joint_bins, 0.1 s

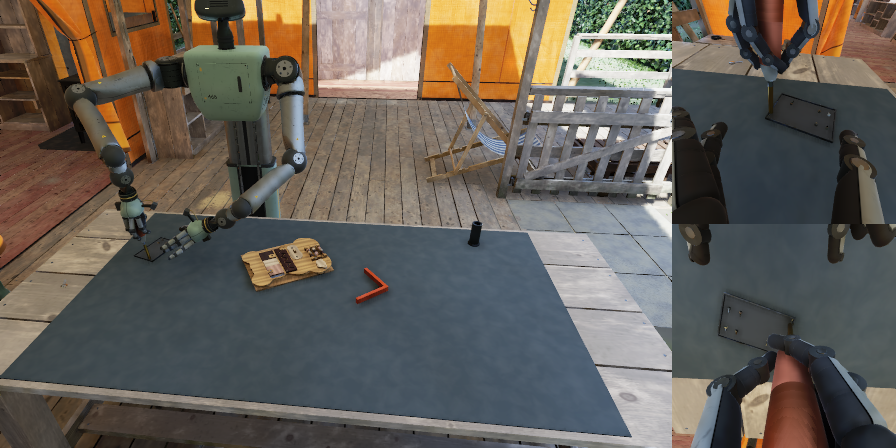R joints 85 46 -117 95 -59 -4 134, 489 -282 126, -3 4 -100, 100 7 -3, 26, tips 0 -15 143, 23 -8 143, 0 29 148, -23 -2 145. L joints 31 12 -60 63 -43 10 102, 470 -165 88, 0 -91 -42, -100 0 0, 126, tips 0 76 145, 23 -102 130, 0 -74 147, -23 -102 129. Torso joints 867. Base. Camera 1808 554 987, -85 -6 -52, -7 100 0

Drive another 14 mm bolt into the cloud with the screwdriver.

128 129 129 130 128 125 134 22 128 128 128 128 128 128 128 128 128 128 128 128 128 128 128 128 128 128 128 255 128 128 128 128 128 128 128 128 128 128 128 128 128 128 128 128
